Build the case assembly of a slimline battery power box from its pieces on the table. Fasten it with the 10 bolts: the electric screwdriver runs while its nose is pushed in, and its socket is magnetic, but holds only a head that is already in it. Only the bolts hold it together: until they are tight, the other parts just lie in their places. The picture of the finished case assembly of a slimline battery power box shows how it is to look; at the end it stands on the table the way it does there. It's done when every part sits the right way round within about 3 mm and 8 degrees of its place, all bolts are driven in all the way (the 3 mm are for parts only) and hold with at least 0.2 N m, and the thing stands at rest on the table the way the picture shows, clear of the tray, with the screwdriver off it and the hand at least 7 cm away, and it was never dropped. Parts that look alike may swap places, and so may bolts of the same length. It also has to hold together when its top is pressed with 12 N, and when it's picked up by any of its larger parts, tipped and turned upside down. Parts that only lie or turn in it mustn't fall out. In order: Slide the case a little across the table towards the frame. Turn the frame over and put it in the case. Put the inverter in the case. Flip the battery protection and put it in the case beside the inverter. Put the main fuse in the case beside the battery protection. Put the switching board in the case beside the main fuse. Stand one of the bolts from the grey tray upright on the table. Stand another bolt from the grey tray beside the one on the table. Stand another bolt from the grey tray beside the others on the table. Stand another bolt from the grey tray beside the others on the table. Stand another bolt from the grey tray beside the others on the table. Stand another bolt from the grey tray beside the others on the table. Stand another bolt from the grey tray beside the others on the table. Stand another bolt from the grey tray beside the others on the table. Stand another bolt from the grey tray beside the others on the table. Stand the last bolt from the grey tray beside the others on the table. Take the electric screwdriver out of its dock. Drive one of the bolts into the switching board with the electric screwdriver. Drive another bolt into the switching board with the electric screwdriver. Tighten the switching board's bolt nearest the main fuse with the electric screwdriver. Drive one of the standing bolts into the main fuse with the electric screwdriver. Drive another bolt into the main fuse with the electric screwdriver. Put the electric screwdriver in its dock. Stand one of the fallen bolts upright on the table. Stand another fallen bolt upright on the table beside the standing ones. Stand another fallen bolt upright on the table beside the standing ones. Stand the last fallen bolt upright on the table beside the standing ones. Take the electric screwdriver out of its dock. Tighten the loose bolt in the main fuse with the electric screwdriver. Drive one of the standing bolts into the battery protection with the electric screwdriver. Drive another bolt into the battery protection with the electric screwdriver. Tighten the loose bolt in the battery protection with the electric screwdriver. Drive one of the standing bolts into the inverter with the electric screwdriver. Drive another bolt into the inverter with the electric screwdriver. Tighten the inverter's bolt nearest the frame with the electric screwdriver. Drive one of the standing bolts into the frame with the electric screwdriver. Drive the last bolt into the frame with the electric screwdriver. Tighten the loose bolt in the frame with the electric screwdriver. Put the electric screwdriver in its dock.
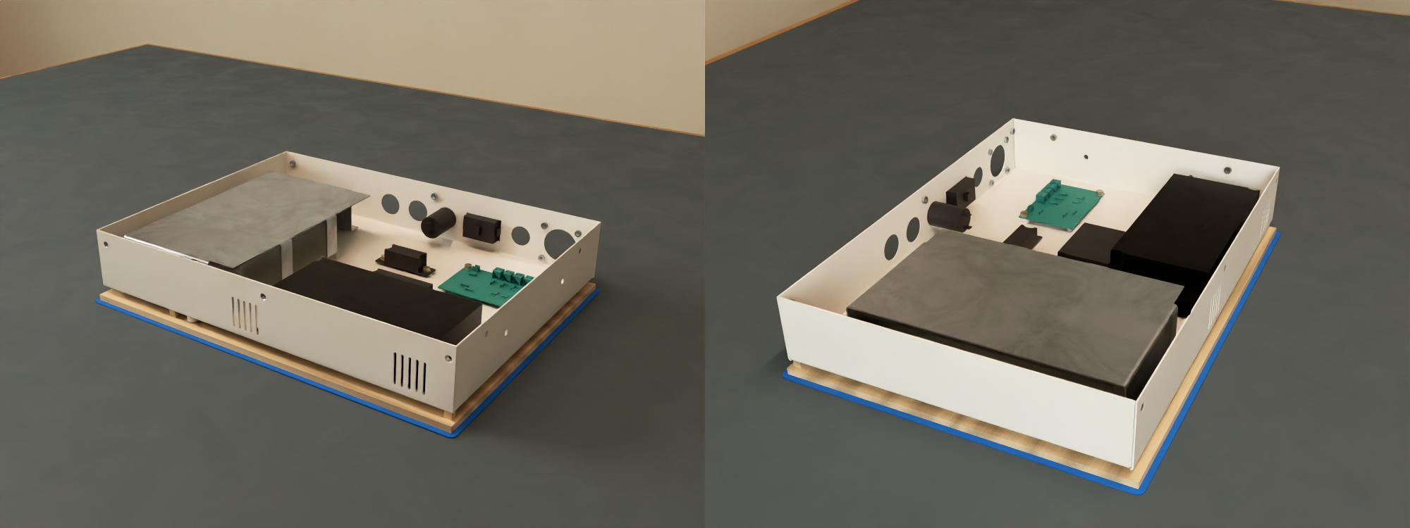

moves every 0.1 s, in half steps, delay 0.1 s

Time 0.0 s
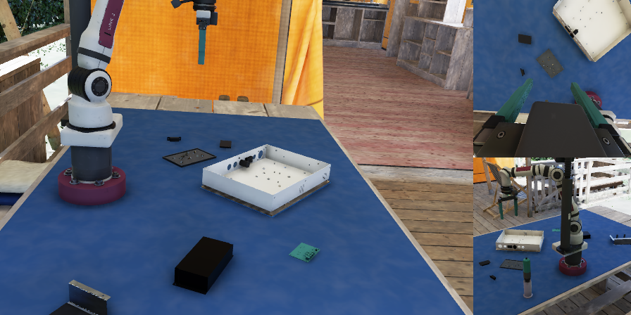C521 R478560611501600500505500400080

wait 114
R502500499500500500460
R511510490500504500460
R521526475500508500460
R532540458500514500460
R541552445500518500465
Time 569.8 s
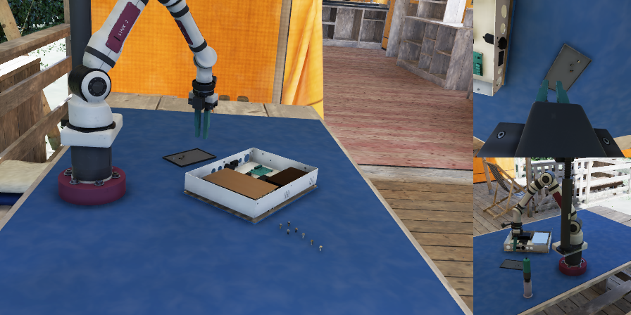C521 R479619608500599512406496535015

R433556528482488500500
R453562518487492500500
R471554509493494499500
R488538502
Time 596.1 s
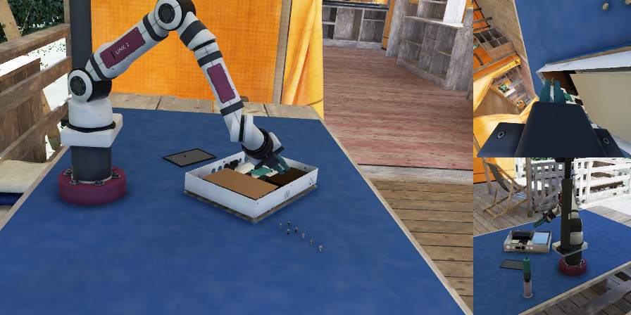C521 R540614535552558562424565503006

R515514438534540518500
R514514436536540517500
R514516436536538517500
R511520435536538517500
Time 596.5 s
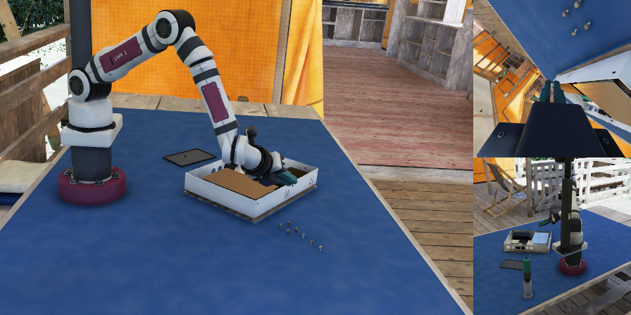C521 R544616522563549560423548542006

R508522433538538516500
R505526432540536515500
R502534431541534514500
R501544429541534514500
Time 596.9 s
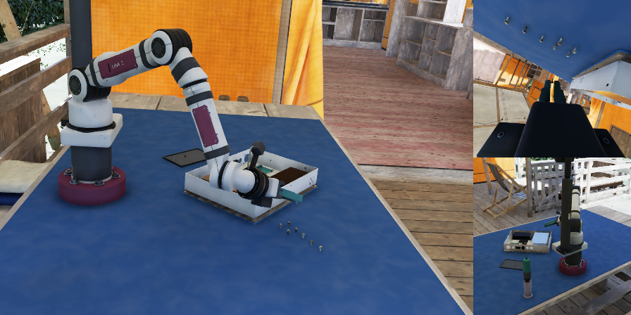C521 R545620509572542556432524569006

R500552439535530511500
R497558456524520508500
R498550474513512504500
R498532492
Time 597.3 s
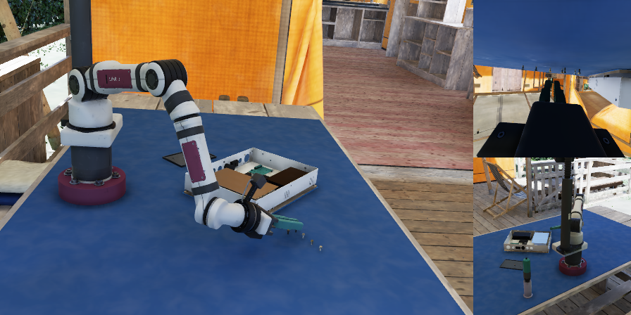C521 R546631496579534551447498585006

R500516500
hold
hold
hold
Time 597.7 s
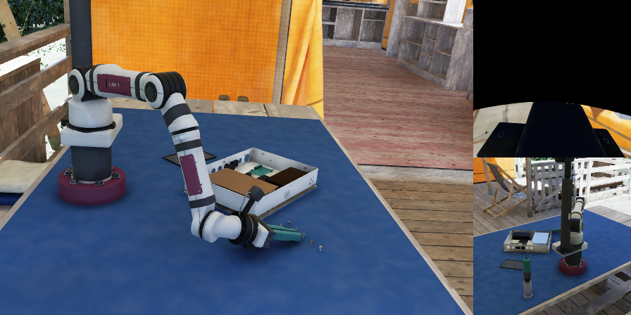C521 R545635495580534550449495586006

R501504502
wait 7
R501504502499500503500
R501506502500500504500
R501506502500500504500
hold
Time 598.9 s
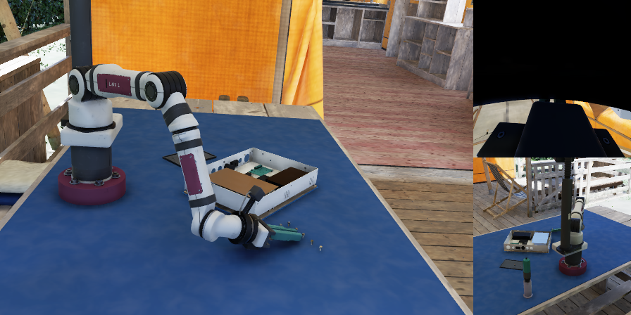C521 R545635495580534550449494586006

hold
hold
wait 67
R499506503499498503505
hold
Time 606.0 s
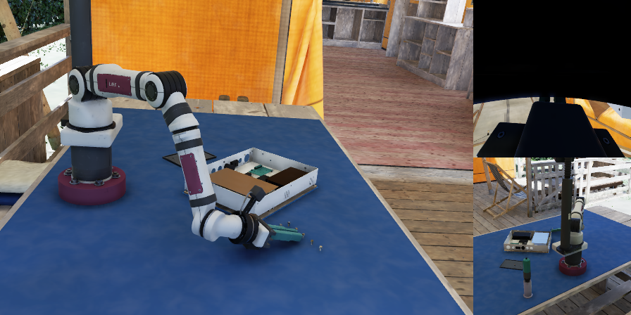C521 R546635495580534549450494586006

hold
hold
R497498499
R494494497
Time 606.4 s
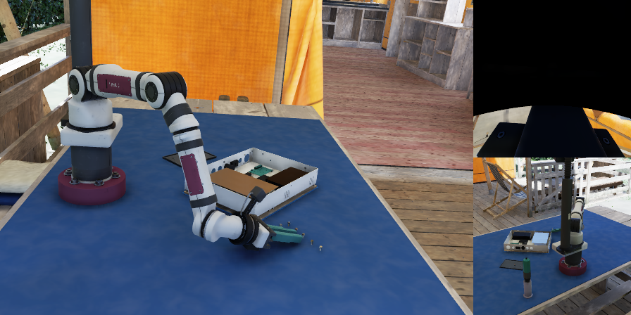C521 R545636495579535550449493586011

R490492494
R486492491
R486486494497498499500
R488470506492494497500
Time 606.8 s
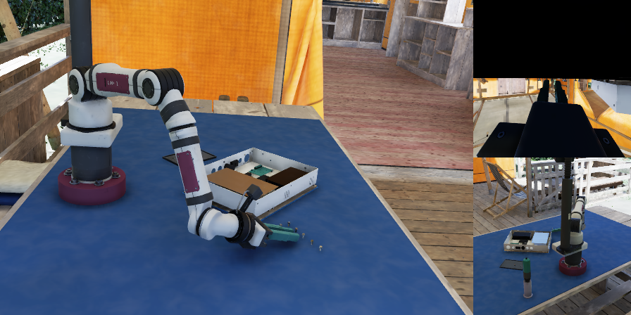C521 R543634493579536550449494586011

R495454525481486494500
R503448548470476491500
R504452563462468488500
R503460571459464486500
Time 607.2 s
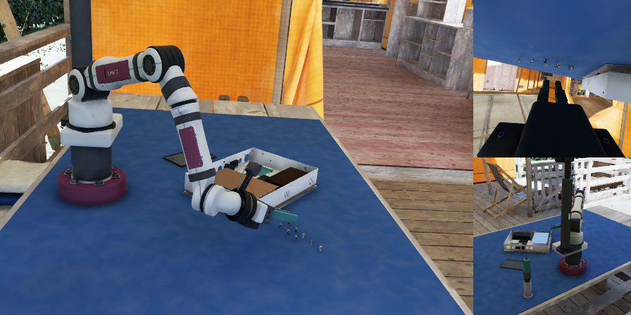C521 R542623502574542553436515576011

R501468572459462483500
R500474570461462482500
R498478569462462484500
R493484569464460483500
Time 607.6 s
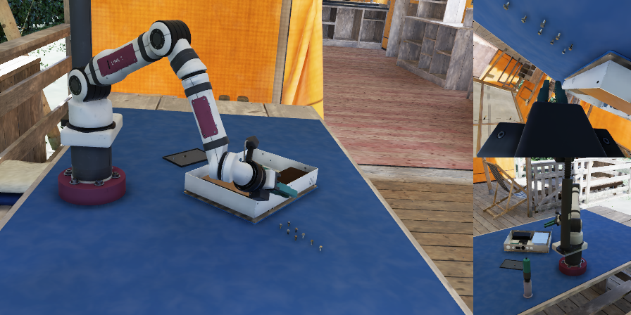C521 R542618516565549558424540551011

R492486567466458482500
R490488564466458482500
R489488562466460482500
R489490562467460481500
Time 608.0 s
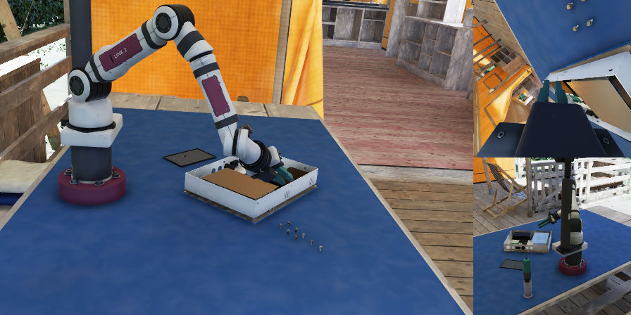C521 R540616530554557562421560513011

R487490561469456480500
R484492560471456479500
R484492560472456481500
R483492558472456481500
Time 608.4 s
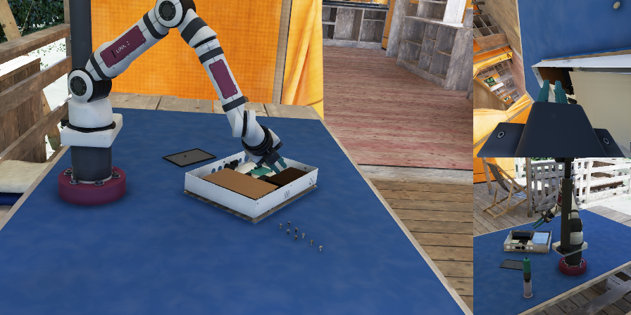C521 R537614543544564563434571474011

R481494555474456480500
R479496554475456479500
R479498554475454479500
R478498552476454481500
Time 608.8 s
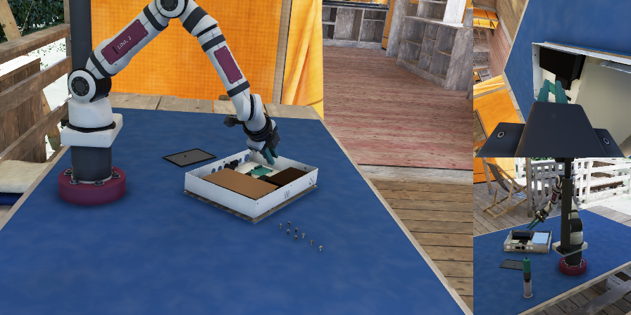C521 R532613555533571562460570441011

R476496549476454481500
R471498549479452482500
R471500549481452481500
R470500547481452481500
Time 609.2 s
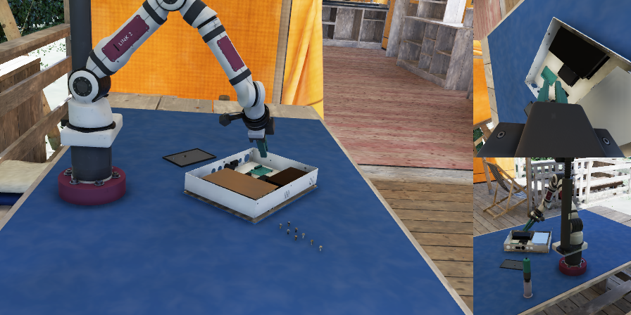C521 R527612565523577559496561421011

R469500545481452481500
R471500544482452482500
R471500544482450482500
R469500545484450482500
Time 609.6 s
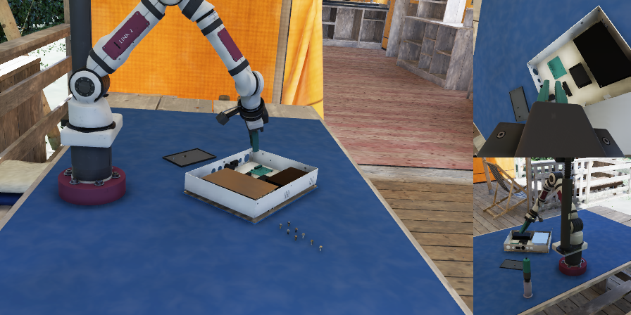C521 R521613575514583554534547419011

R469500543486450482500
R468500542487448484500
R464500539485448485500
R463502537487450484500
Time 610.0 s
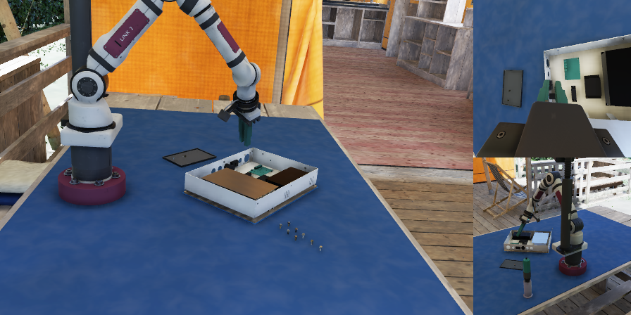C521 R513612585504589546573529438011

R462506536487450484500
R463506533487448484500
R463504533488448486500
R463504533489448488500
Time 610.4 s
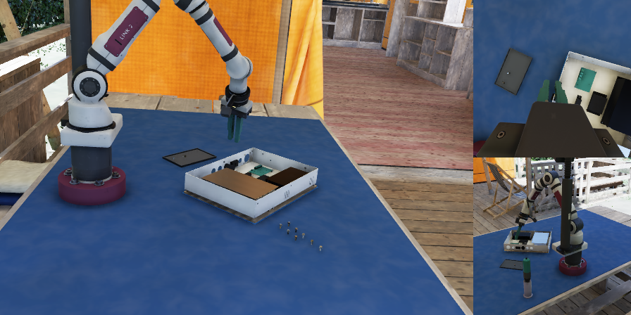C521 R505613593499593538594514469011

R463506533491446487500
R462506531492446489500
R460508528490448489500
R459508526490448489500
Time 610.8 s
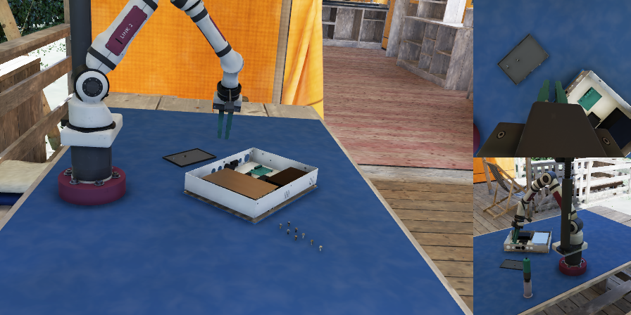C521 R498615599494595530600505504011

R458508524492446489500
R458510524493446490500
R458512524492446493500
R460514523492446493500
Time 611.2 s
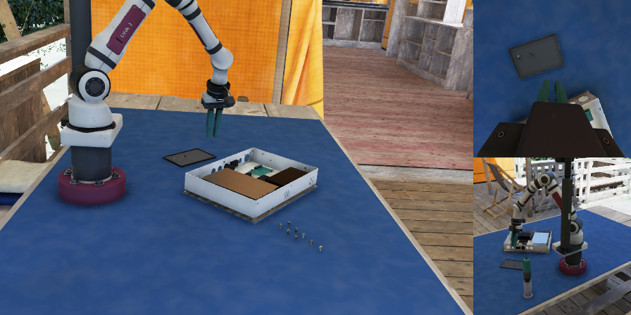C521 R489617605492598520590499543011

R461518520494446492500
R462522518492446493500
R461526516492446493500
R460530514493446495500
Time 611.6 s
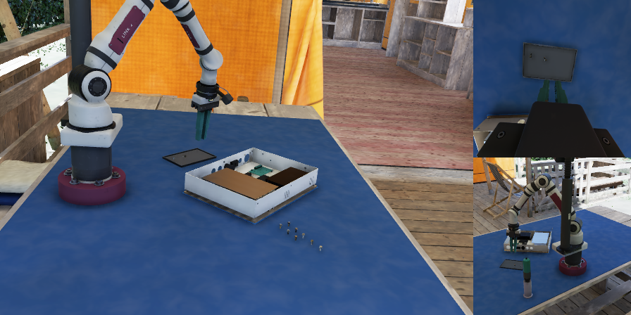C521 R481621609491599510564498576011

R462538513494448497500
R466548513494454497500
R473552509496466497500
R485542506499482498500
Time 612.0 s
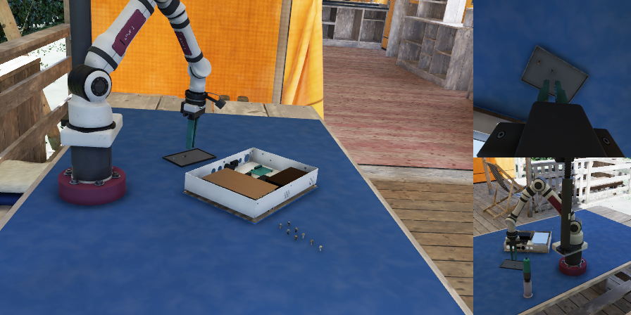C521 R473630613492600501532501595011

R494526501500494500500
R498510501
hold
R500500500
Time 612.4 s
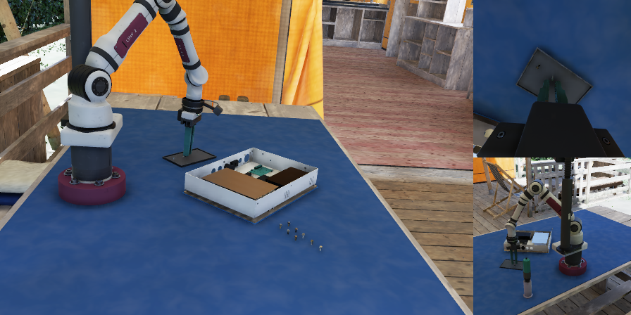C521 R471635613492600500527502596011

hold
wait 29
R500504500
R498512501
R498516501
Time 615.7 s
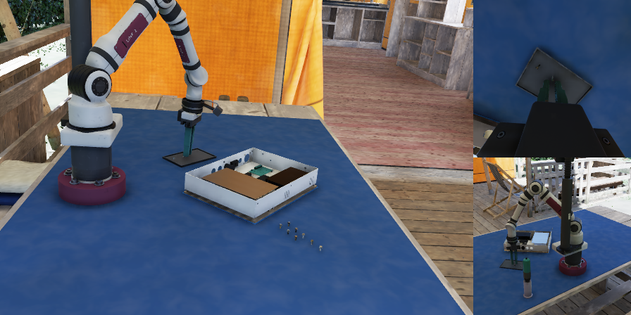C521 R471637613492600501527502596011

R500512500
R500508500
R500504500500500500497
hold
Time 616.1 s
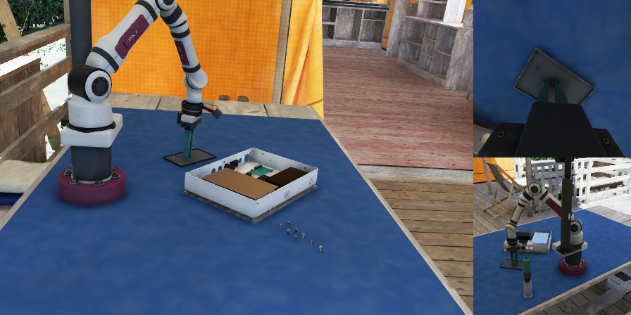C521 R471638613492600501527501596011

R499504498500500500497
hold
hold
hold
hold
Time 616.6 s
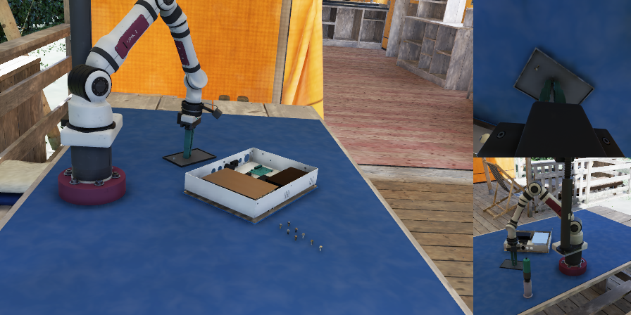C521 R471638613493600501527501596006

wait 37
R500496500
R500486500
R500470491500510500500
R501458479503520501500
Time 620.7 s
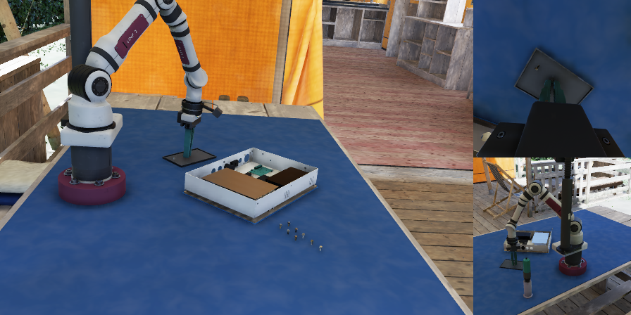C521 R471636613493600501527501596006

R508458473506534503500
R518464470507548505500
R525470471506554508500
R529476474506556508500
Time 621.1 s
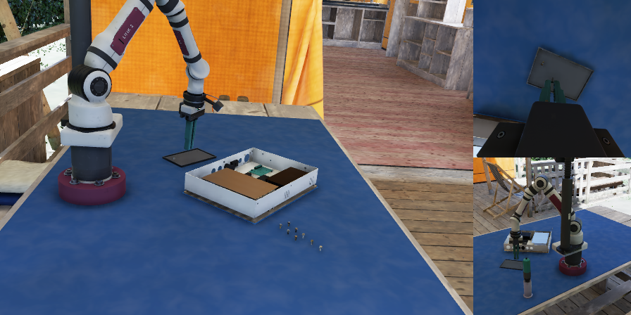C521 R473628608492599507550498586006

R530482475506556508500
R533484476508554507500
R535486477508554507500
R535486477507554510500
